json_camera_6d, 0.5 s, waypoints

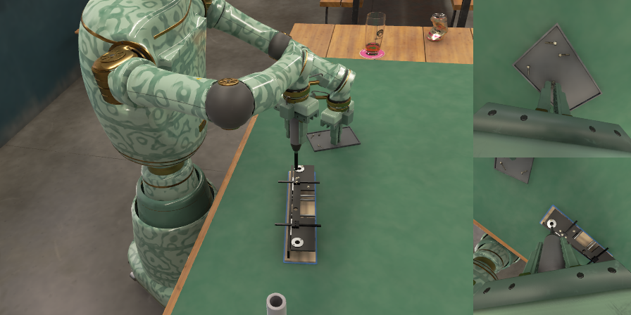R 157 -57 1177, 9 78 62, 69 40 -60, 33. L 309 -56 1387, 8 78 62, 67 -50 54, 7. Base. Camera 856, -9 -78 -62
{"right": {"position": [0.157, -0.057, 1.177], "rotation": [0.715, -0.483, 0.506, 0.693, 0.399, -0.600], "gripper": 0.033}, "left": {"position": [0.309, -0.056, 1.387], "rotation": [-0.734, -0.373, 0.568, 0.675, -0.498, 0.544], "gripper": 0.007}, "base": [0.000, 0.000, 0.000]}

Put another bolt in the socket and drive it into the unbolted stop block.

{"right": {"position": [0.158, -0.054, 1.179], "rotation": [0.715, -0.479, 0.508, 0.694, 0.400, -0.599], "gripper": 0.001}, "left": {"position": [0.309, -0.056, 1.388], "rotation": [-0.734, -0.373, 0.568, 0.675, -0.498, 0.545], "gripper": 0.000}, "base": [0.000, 0.000, 0.000]}
